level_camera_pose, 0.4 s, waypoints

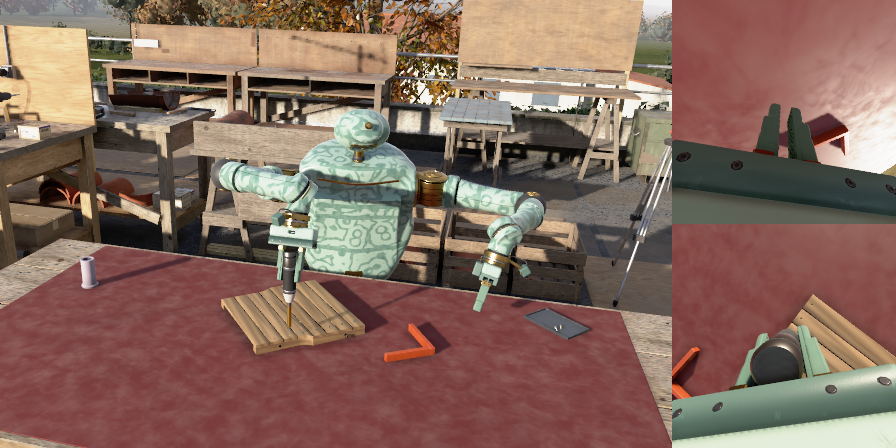R -94 634 1411, -9 93 -37, -97 0 24, 32. L 407 763 1537, -30 93 -23, -25 -30 -92, 11. Base. Camera 826, 1 33 94, 100 -3 0
R476658603491593463403500524032 L602691634470593477475470408011 B500500500

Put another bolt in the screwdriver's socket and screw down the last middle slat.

R476658603491593463403500524000 L623691634481597485527491404011
